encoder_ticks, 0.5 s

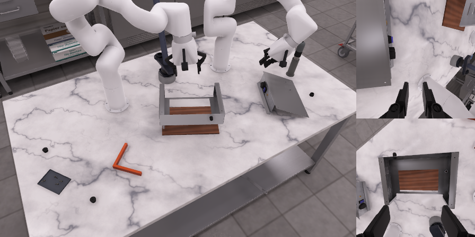R joints 48 -28 1 134 -4 65 80, 316 -60 299, 16 7 -99, -49 -86 -14, 89. L joints 21 -14 -50 137 5 82 -53, 312 420 170, -33 -46 -83, -34 -76 55, 26. Camera 1110 -552 1049, -58 33 -75, 49 87 0
2592,1724,2057,3578,2005,2787,2961,89,2285,1888,1478,3612,2105,2979,1442,26

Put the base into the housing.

2592,1724,2057,3578,2005,2787,2962,89,2227,1917,1411,3623,2196,3001,1501,26
